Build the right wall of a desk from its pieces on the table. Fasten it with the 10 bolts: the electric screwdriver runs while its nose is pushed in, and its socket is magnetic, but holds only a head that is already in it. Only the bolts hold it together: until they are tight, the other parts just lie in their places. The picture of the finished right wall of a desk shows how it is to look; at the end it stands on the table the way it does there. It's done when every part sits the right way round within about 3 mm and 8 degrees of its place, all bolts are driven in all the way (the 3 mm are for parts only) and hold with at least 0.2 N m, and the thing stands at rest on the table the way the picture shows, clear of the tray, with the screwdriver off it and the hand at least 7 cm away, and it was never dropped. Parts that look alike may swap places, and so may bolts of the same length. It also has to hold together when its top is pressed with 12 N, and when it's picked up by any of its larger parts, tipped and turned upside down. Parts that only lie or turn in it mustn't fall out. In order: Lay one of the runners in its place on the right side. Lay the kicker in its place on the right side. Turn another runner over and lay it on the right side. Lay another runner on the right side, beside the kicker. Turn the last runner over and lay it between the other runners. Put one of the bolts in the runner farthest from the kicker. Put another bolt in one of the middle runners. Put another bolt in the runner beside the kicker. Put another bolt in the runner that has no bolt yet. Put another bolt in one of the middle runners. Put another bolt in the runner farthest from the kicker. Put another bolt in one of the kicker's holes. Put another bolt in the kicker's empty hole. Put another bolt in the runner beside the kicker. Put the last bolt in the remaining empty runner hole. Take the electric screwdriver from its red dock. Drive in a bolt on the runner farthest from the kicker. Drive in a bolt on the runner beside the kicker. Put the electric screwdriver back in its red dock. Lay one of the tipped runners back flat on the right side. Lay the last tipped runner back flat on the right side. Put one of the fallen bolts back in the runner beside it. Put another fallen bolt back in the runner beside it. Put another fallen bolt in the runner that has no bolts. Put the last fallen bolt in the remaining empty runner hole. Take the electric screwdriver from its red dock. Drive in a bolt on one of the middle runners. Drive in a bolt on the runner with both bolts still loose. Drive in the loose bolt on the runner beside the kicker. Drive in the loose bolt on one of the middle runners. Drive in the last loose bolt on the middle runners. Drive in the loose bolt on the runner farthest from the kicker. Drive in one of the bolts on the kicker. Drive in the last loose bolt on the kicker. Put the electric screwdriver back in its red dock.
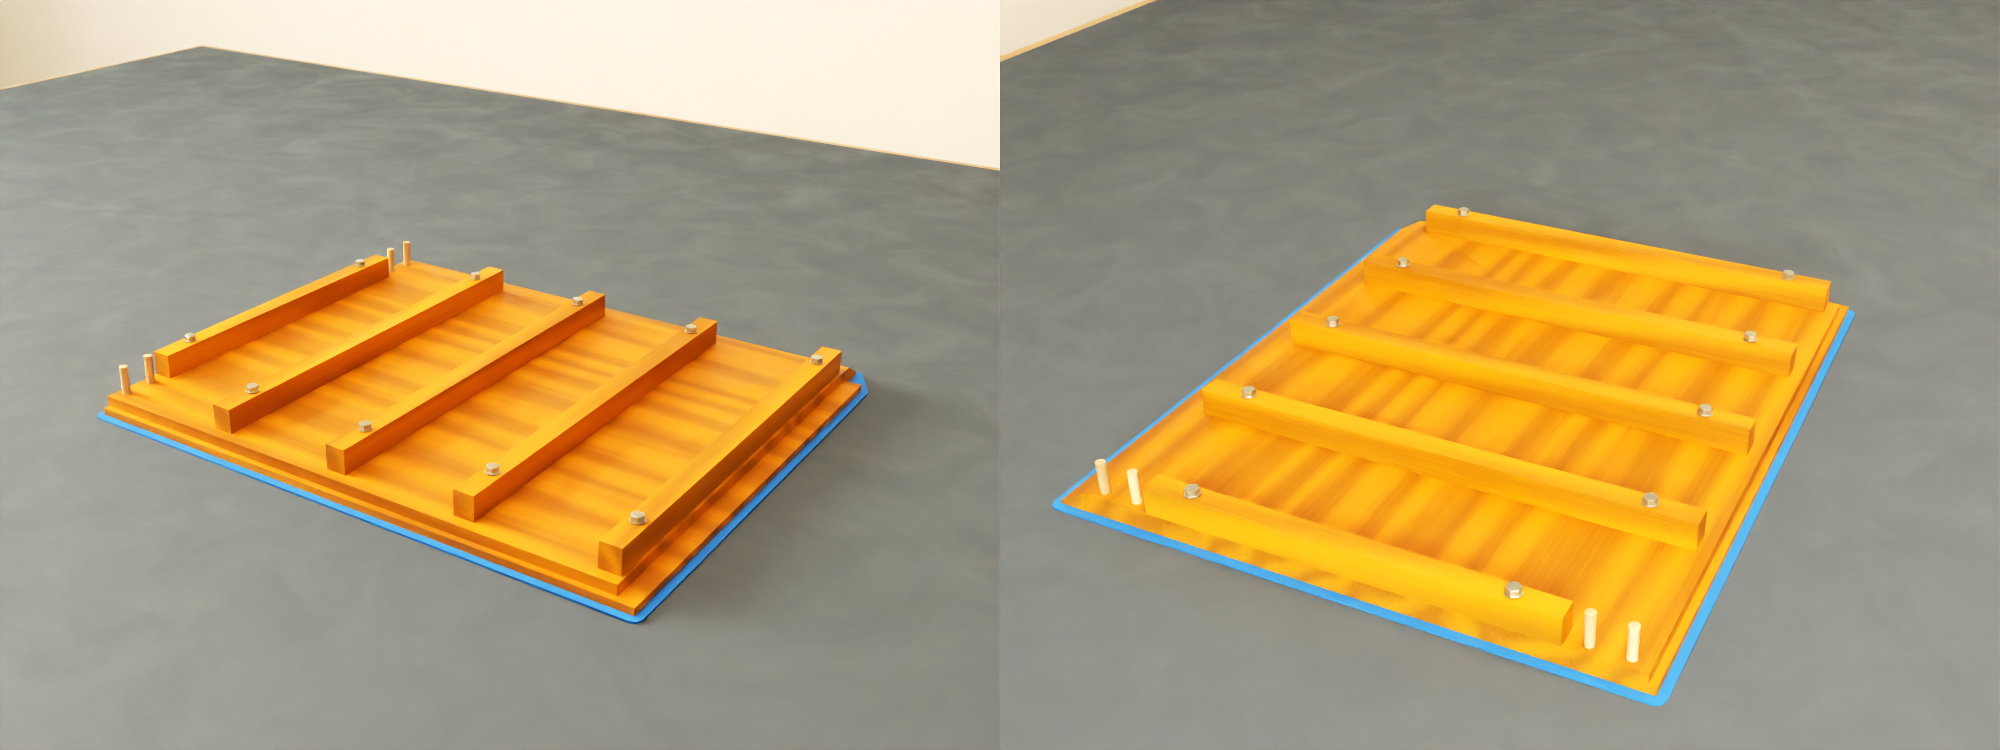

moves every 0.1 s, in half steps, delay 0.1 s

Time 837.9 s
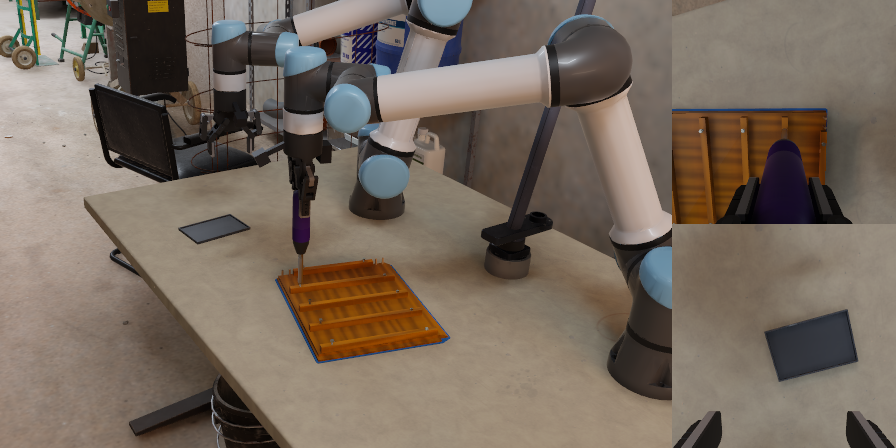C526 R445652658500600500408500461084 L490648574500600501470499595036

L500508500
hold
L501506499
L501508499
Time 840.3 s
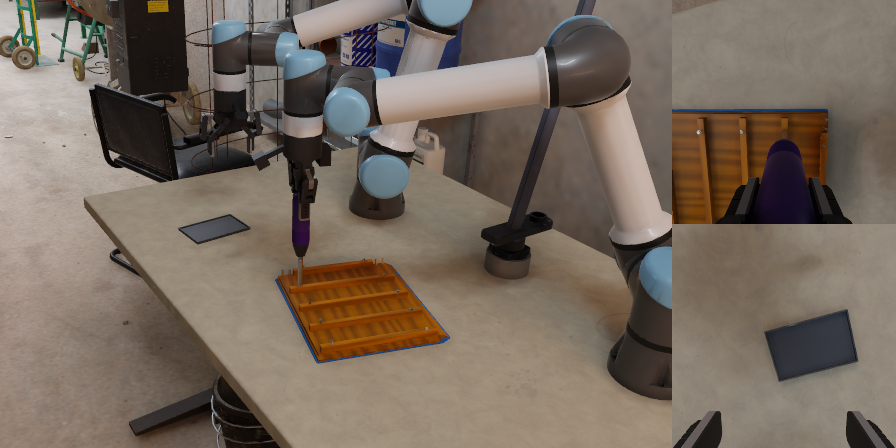C526 R445652658500600500408500461084 L490650574500600501470499595036

hold
hold
L500508500
hold
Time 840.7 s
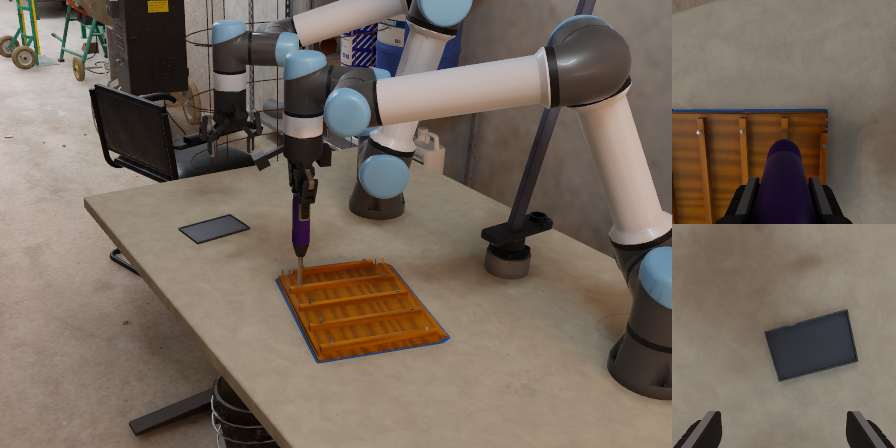C526 R445652658500600500408500461084 L490650574500600501470499595036

hold
L503508500
hold
L500508500
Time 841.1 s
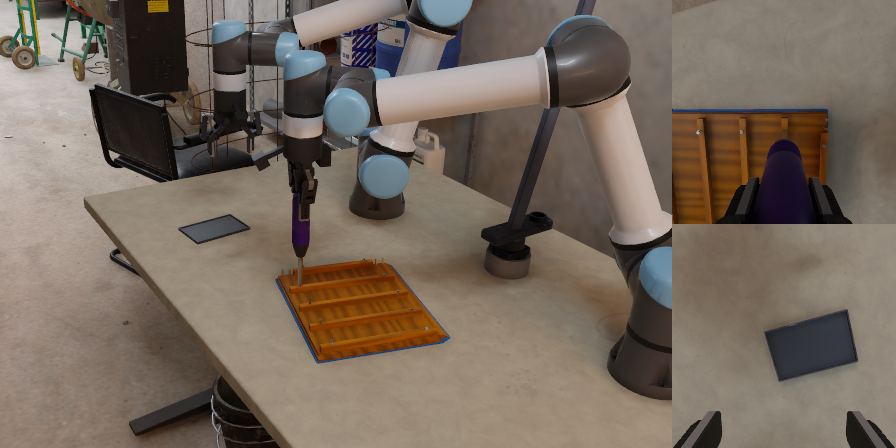C526 R445652658500600500408500461084 L490650574500600501470499595036

L500508500
hold
hold
hold
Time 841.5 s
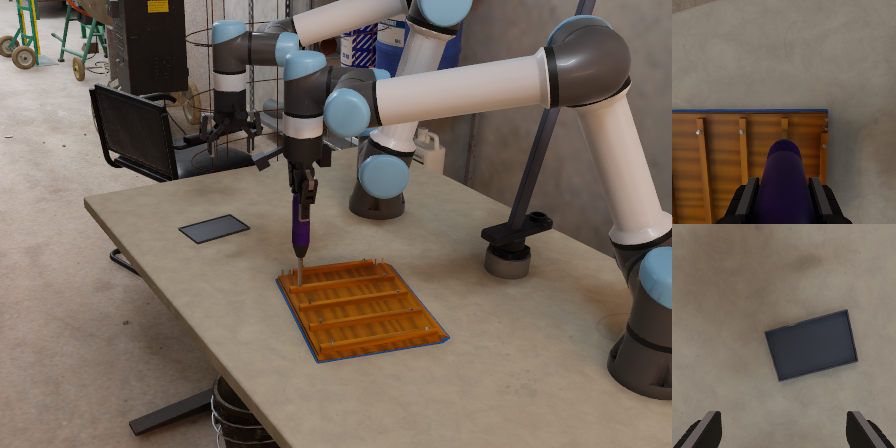C526 R445652658500600500408500461084 L490650574500600501470499595036

L500510500
hold
L501508499
hold
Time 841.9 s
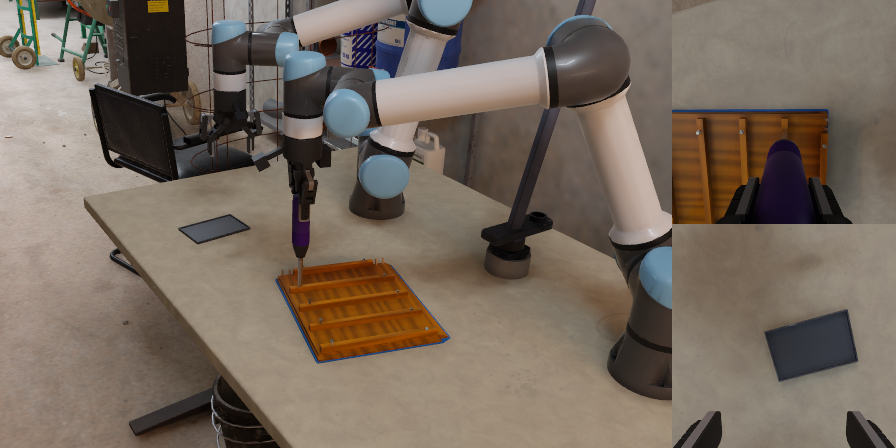C526 R445652658500600500408500461084 L490651574500600501470500595036

hold
hold
hold
L500508500
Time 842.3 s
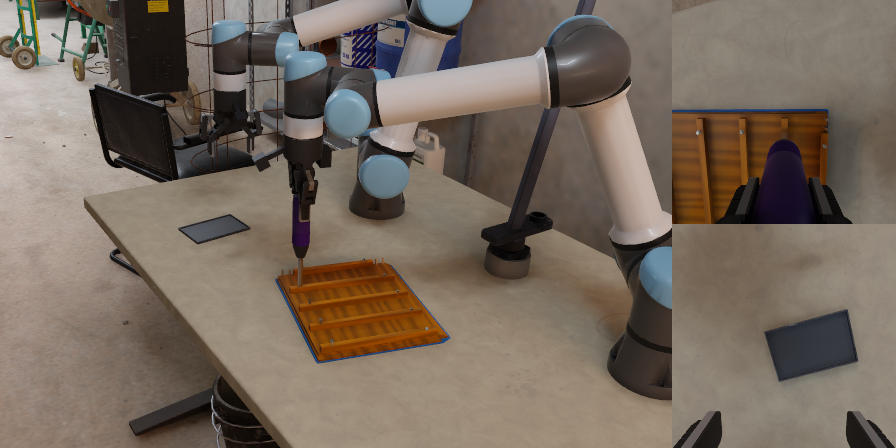C526 R445652658500600500408500461084 L490651574500600501470499595036

hold
hold
hold
hold
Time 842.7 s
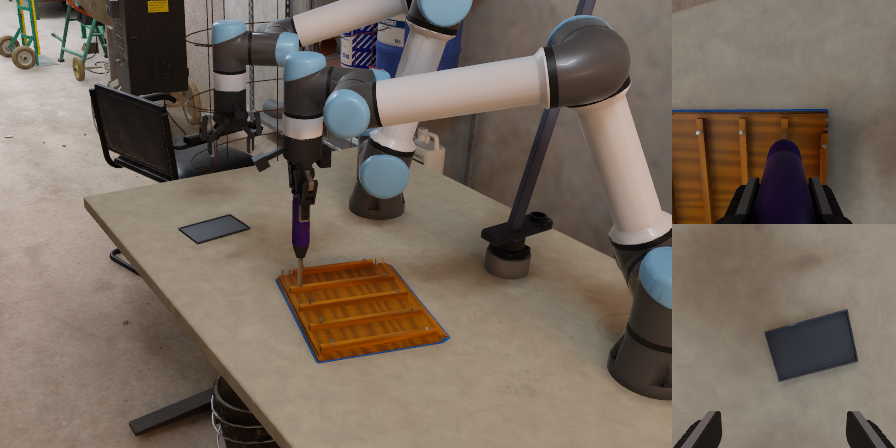C526 R445652658500600500408500461084 L490651574500600501470499595036

hold
hold
L501508499
hold
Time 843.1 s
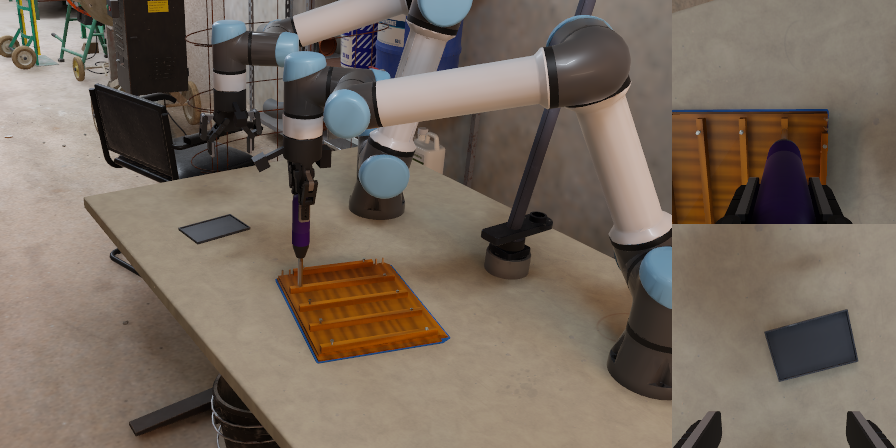C526 R445652658500600500408500461084 L490651574500600501470499595036

L500508500
hold
hold
hold
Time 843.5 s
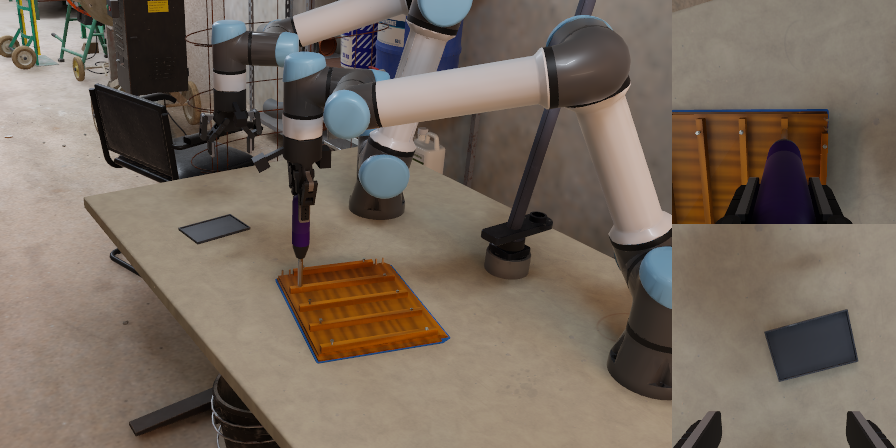C526 R445652658500600500408500461084 L490651574500600501470499595036

hold
hold
L501508499
hold
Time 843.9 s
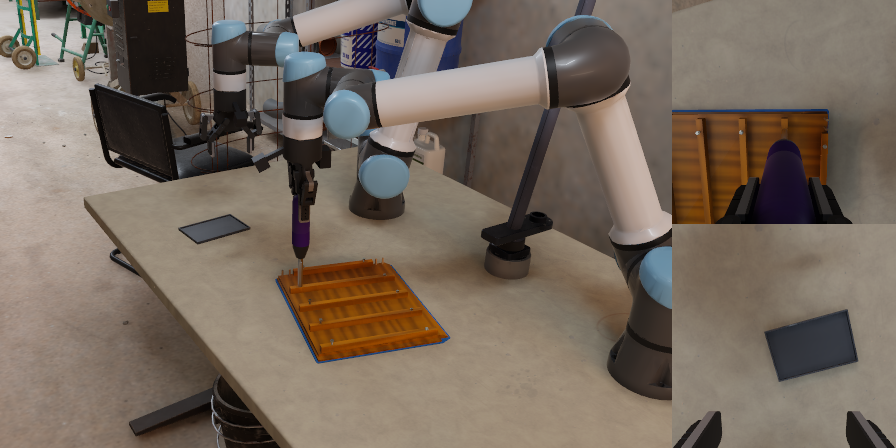C526 R445652658500600500408500461084 L490651574500600501470499595036

L500508500
L500508500
hold
hold
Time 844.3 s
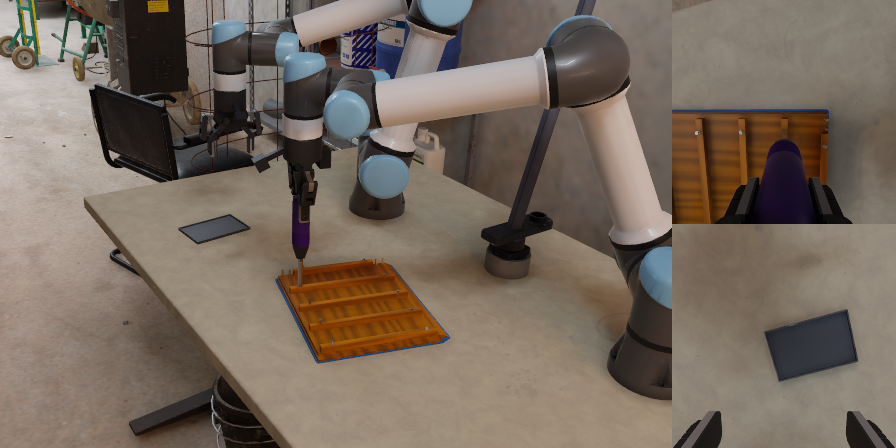C526 R445652658500600500408500461084 L490651574500600501470499595036

hold
hold
hold
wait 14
L500504500
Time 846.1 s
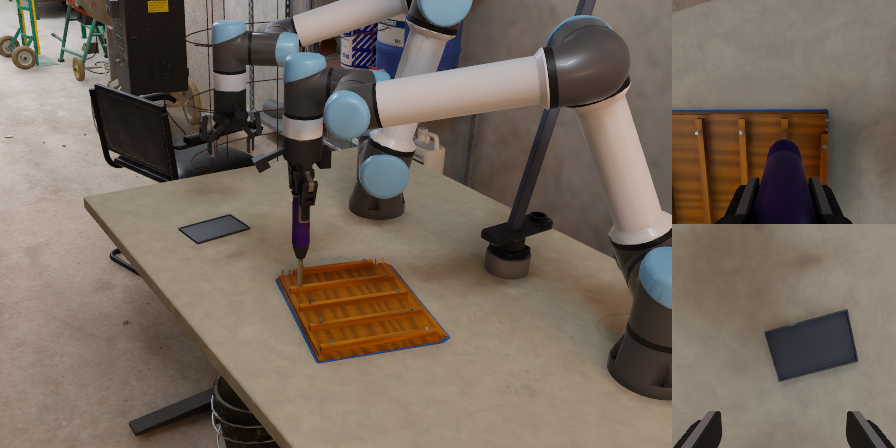C526 R445652658500600500408500461084 L490651574500600501470499595036

L500498500
L501490499
L502480496
L503466492
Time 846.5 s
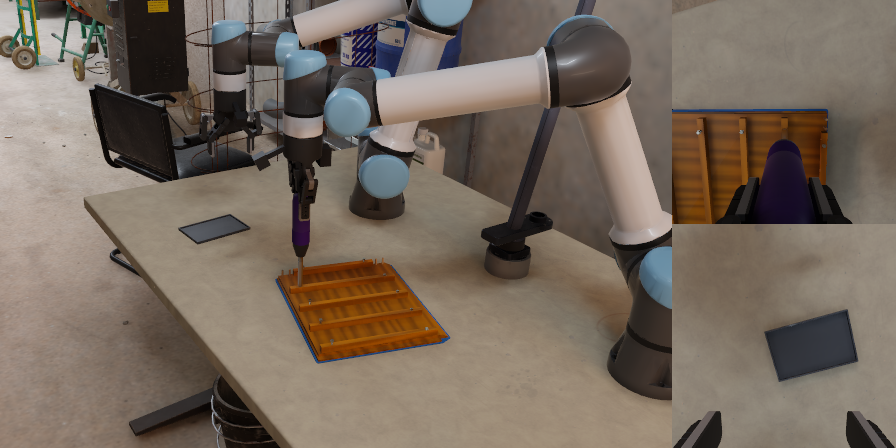C526 R445652658500600500408500461084 L490650574500600501470499595036

L505458482
L508468464
L510478448
L512488441
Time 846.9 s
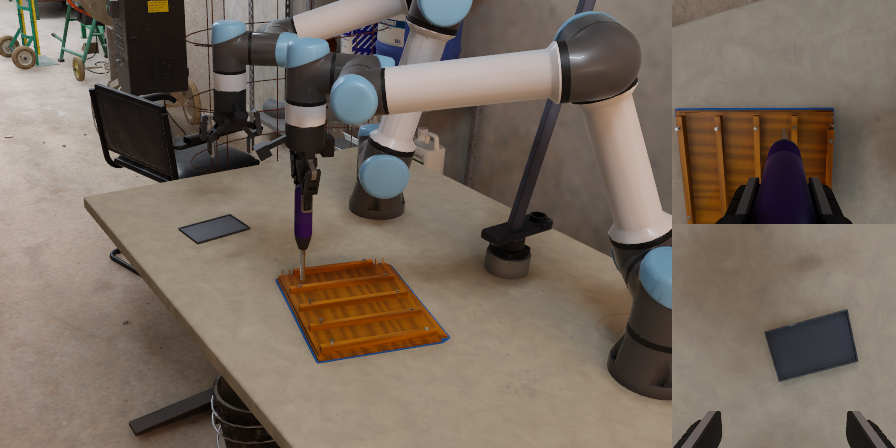C526 R445653658500600500408500461084 L491643568500600501470499595036

L512496444
L510498457
L507498475
L502498490497498500500
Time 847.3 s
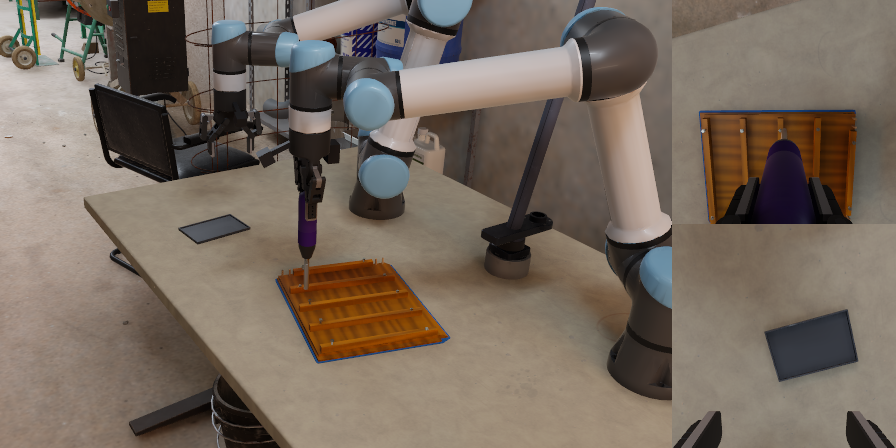C526 R445652658500600500408500461084 L493642558500600501470499595036

hold
hold
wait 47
L501498499
L503502500
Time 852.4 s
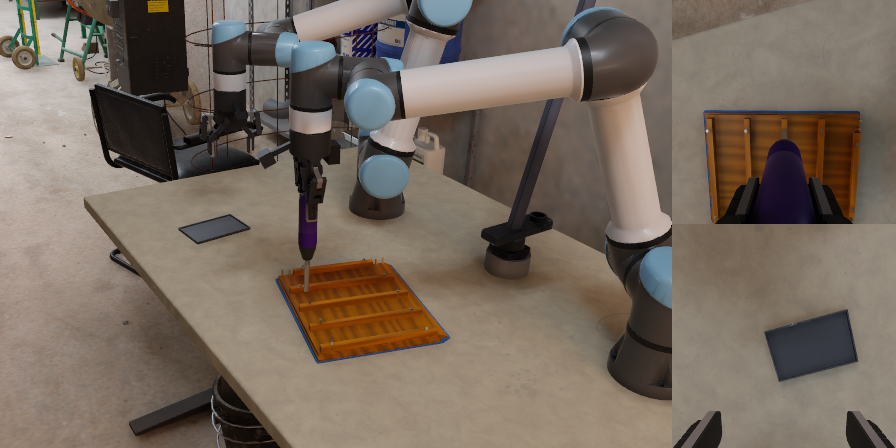C526 R445652658500600500408500461084 L494642557500600500469500595036

L504506502
L505512503
L505514503
L507514502
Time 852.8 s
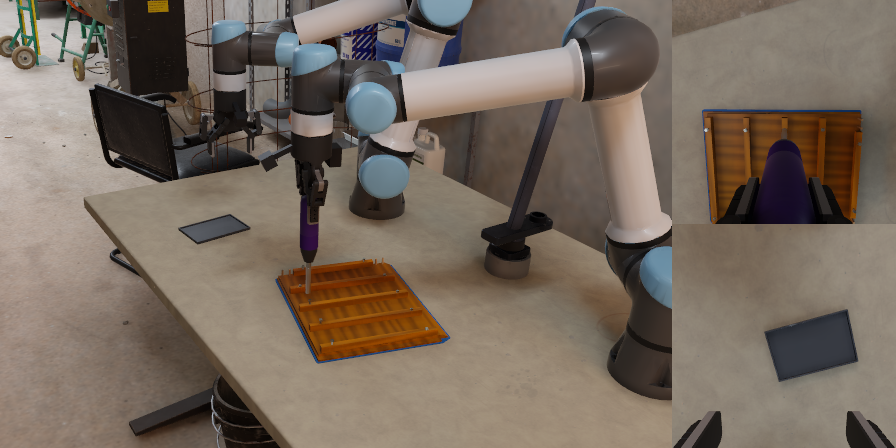C526 R445652658500600500408500461084 L494644557500600500469500595036

L506512500
L503508500
hold
L500500500
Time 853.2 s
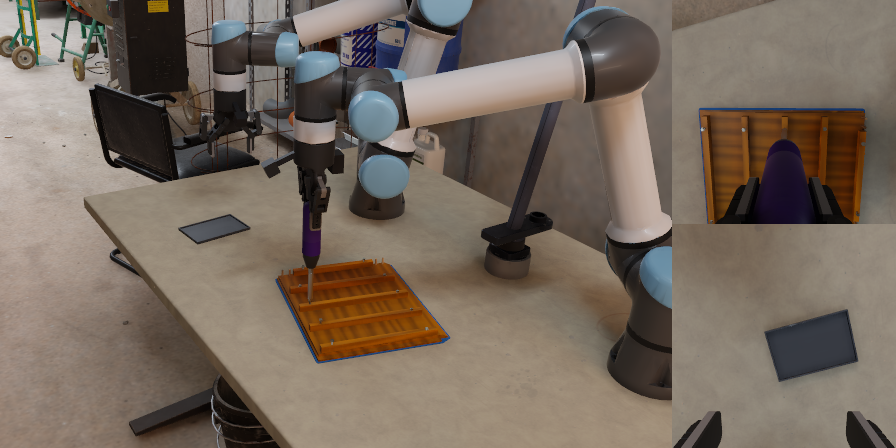C526 R445652658500600500408500461084 L495647557500600500469500595036

hold
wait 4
L500500500
L500504500
L500506500
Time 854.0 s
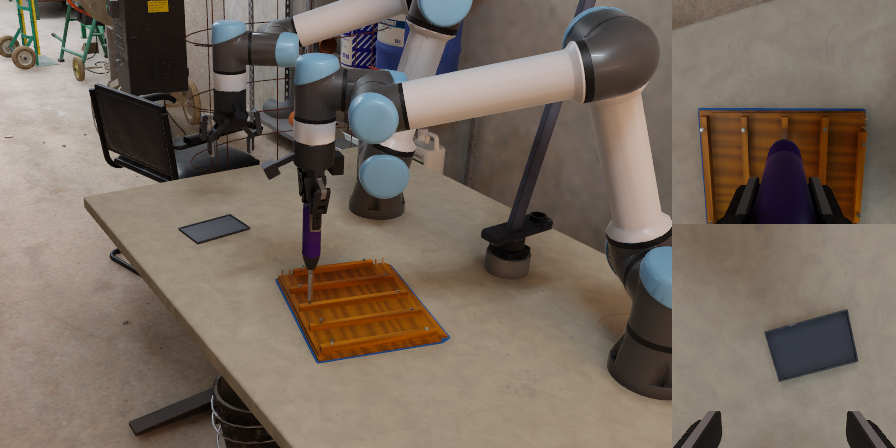C526 R445652658500600500408500461084 L495648557500600500469500595036

L500508500
hold
hold
L501506501
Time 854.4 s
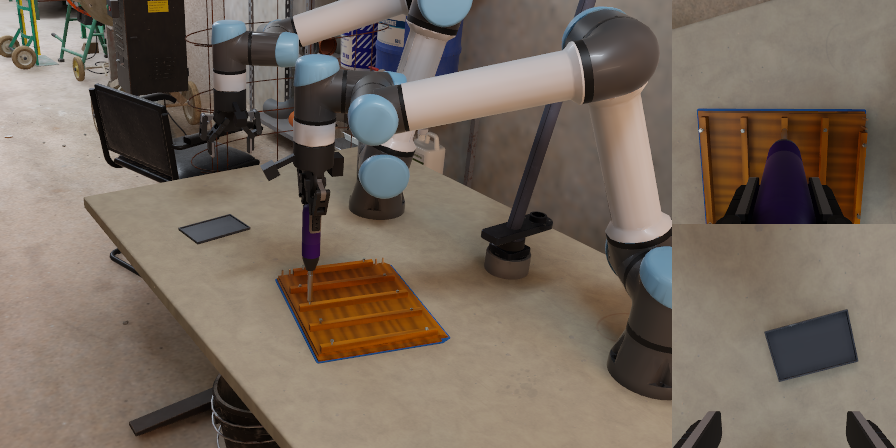C526 R445652658500600500408500461084 L495648557500600500469500595036

L500506500
L500506500
hold
L501506499
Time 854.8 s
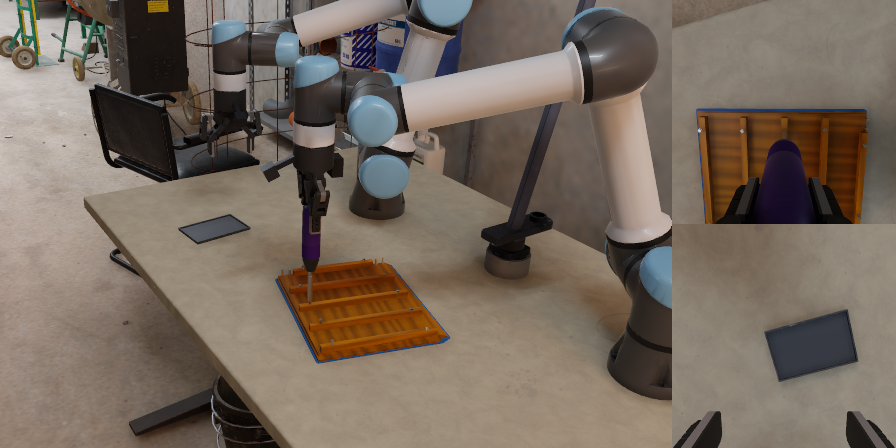C526 R445652658500600500408500461084 L495649557500600500469500595036

L501508499
hold
hold
hold
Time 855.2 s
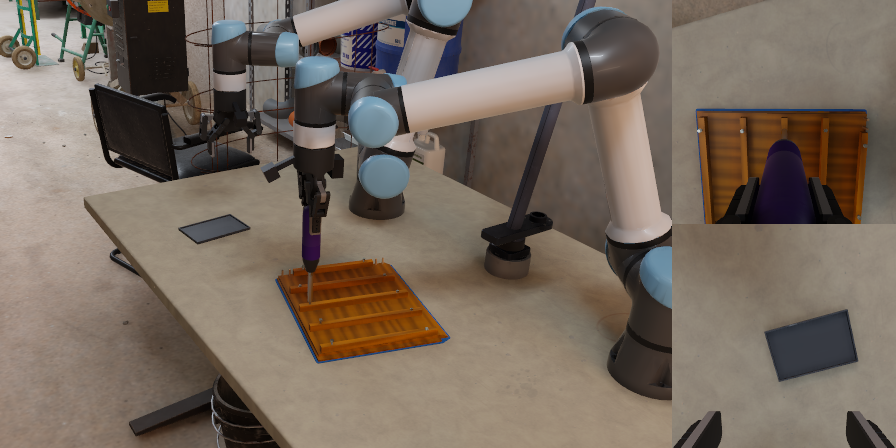C526 R445652658500600500408500461084 L495649557500600500469500595036

L500508500
hold
hold
hold
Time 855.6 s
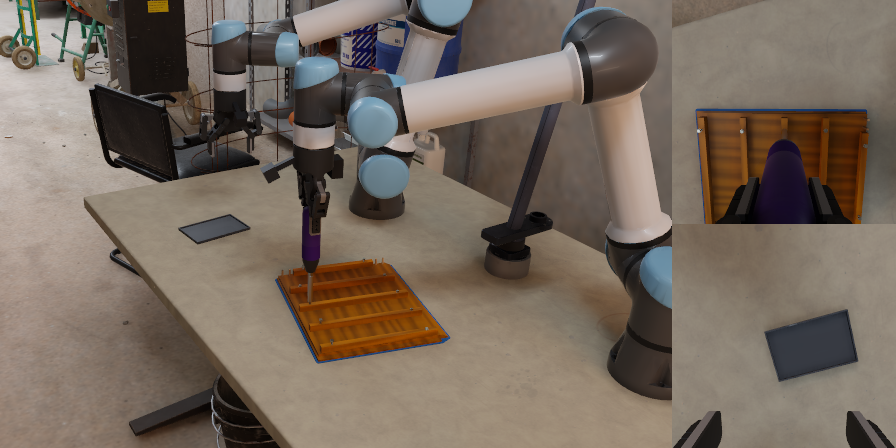C526 R445652658500600500408500461084 L495649557500600500469500595036

hold
hold
L500508500
hold
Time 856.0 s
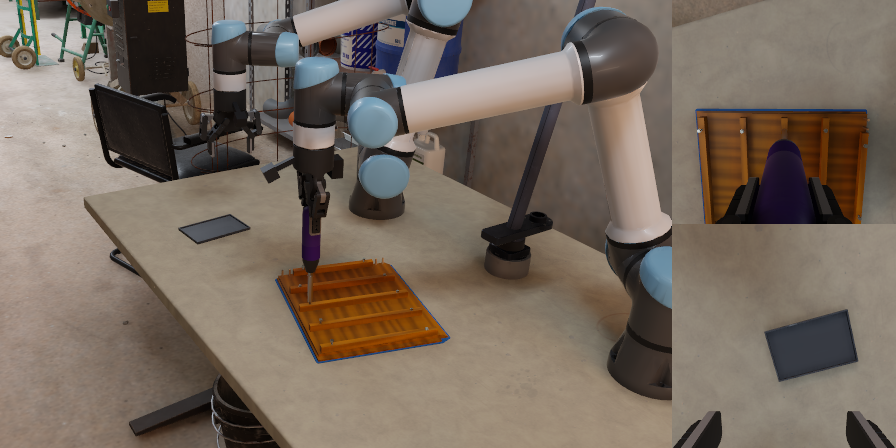C526 R445652658500600500408500461084 L495649557500600500469500595036

hold
hold
hold
L503508500
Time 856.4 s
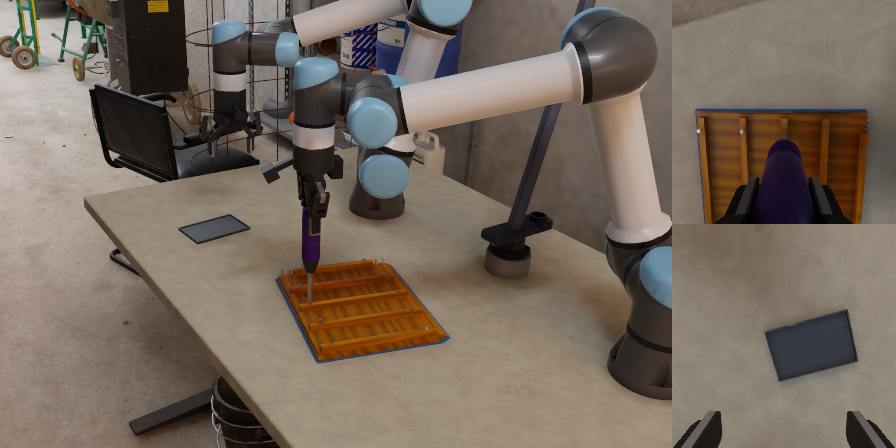C526 R445652658500600500408500461084 L495650557500600500469500595036

hold
hold
hold
hold
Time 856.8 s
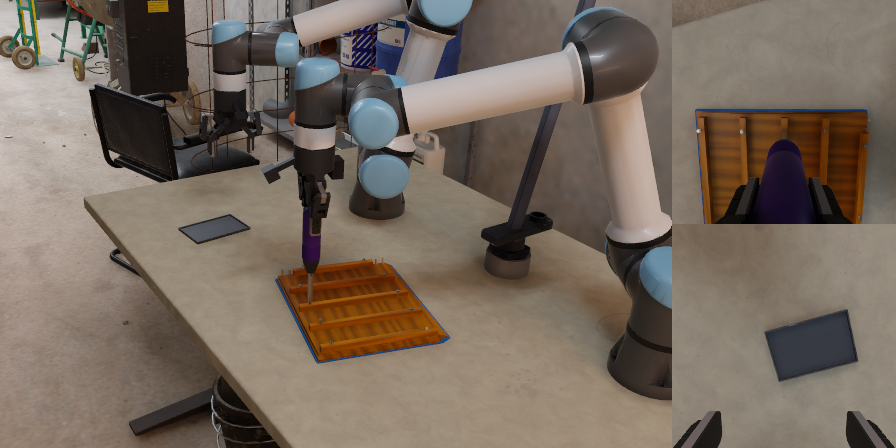C526 R445652658500600500408500461084 L495650557500600500469500595036

hold
L500508500
hold
hold
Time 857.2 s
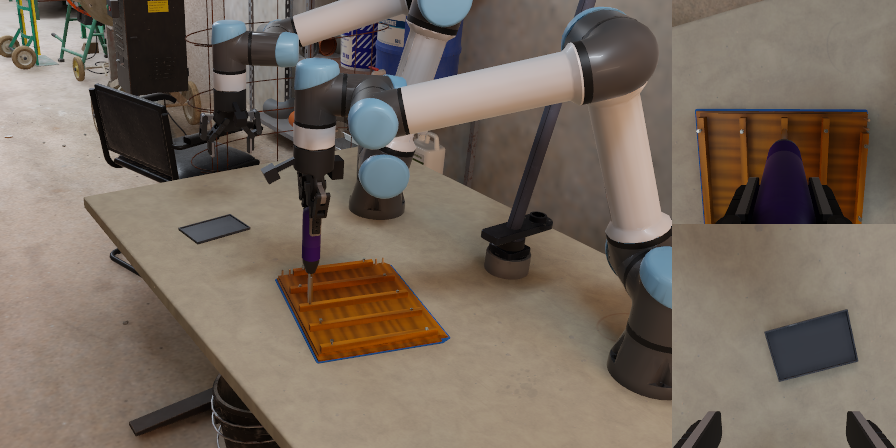C526 R445652658500600500408500461084 L495650557500600500469500595036

hold
hold
hold
L500508500
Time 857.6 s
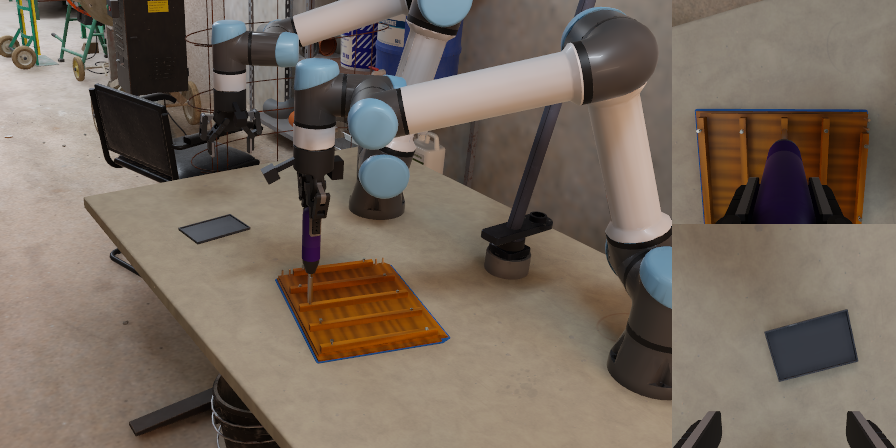C526 R445652658500600500408500461084 L495650557500600500469500595036

hold
hold
hold
hold
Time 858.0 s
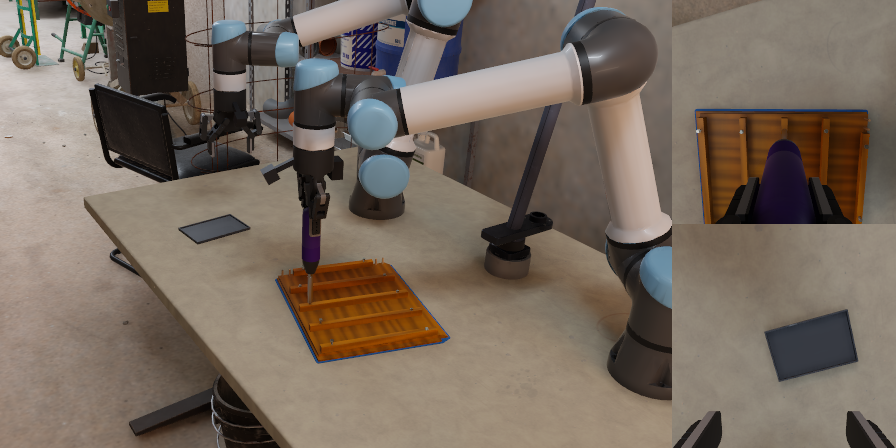C526 R445652658500600500408500461084 L495650558500600500469500595036

L501508499
hold
hold
hold
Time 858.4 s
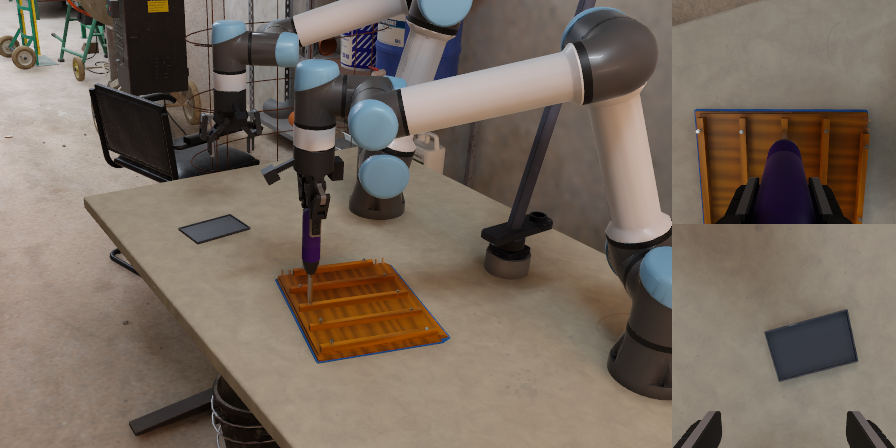C526 R445652658500600500408500461084 L495650557500600500469500595036

hold
hold
L500508500
hold
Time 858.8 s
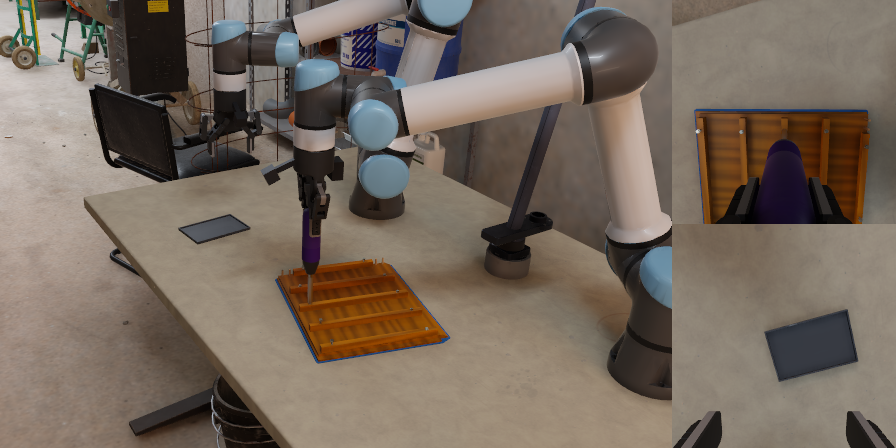C526 R445652658500600500408500461084 L495650557500600500469500595036

hold
hold
hold
L500508500
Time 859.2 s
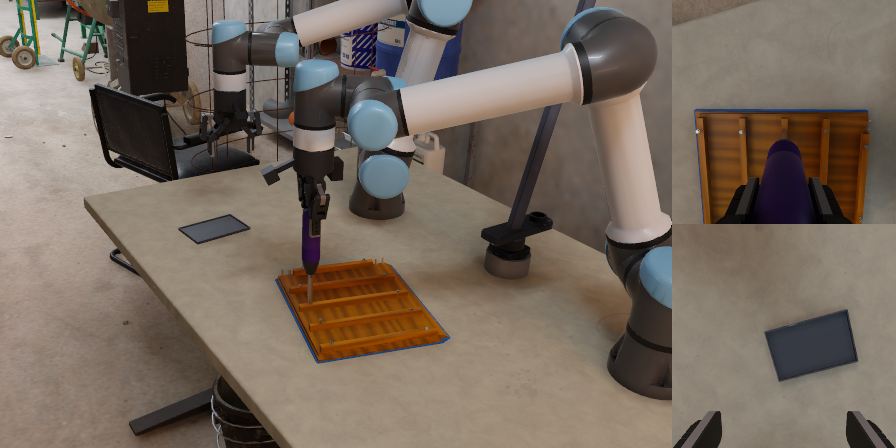C526 R445652658500600500408500461084 L495651557500600500469500595036

hold
hold
hold
hold
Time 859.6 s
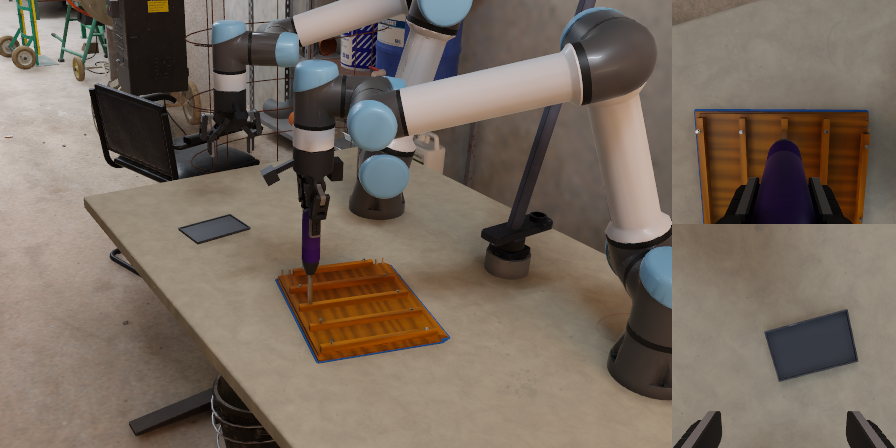C526 R445652658500600500408500461084 L495651557500600500469500595036

hold
L501508499
hold
hold
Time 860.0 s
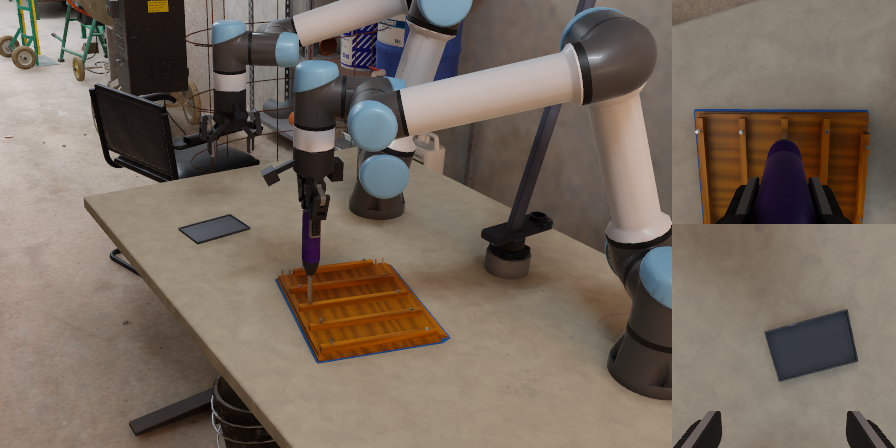C526 R445652658500600500408500461084 L495651557500600500469500595036

hold
hold
hold
L501508501
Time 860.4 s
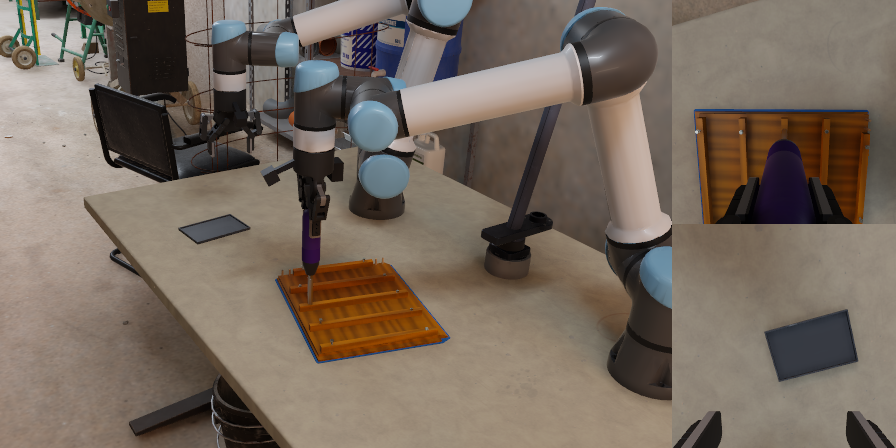C526 R445652658500600500408500461084 L495651557500600500469500595036

hold
hold
hold
L501508499
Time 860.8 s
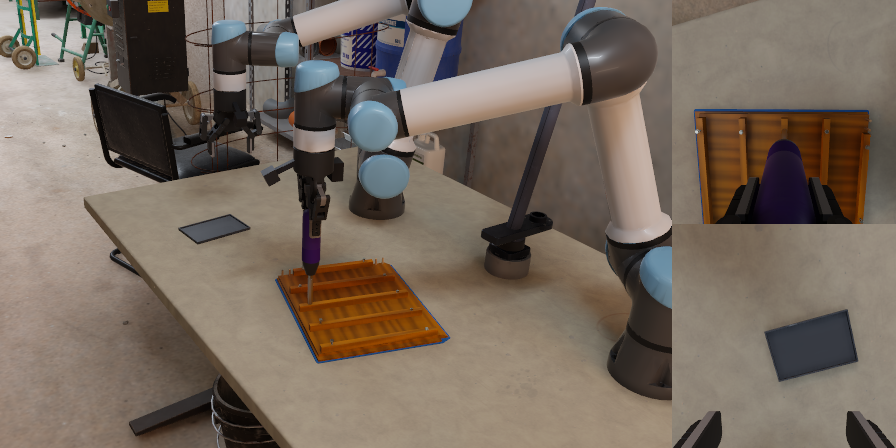C526 R445652658500600500408500461084 L495651558500600500469500595036

hold
hold
L500508500
hold
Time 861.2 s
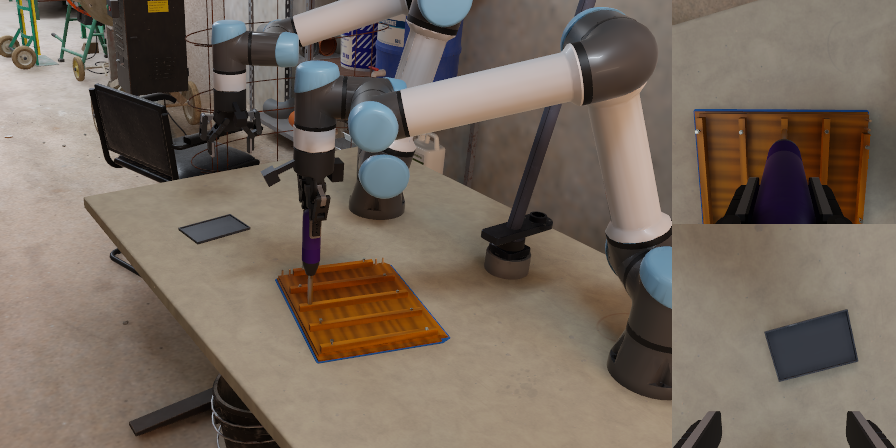C526 R445652658500600500408500461084 L495651557500600500469500595036

hold
hold
hold
hold
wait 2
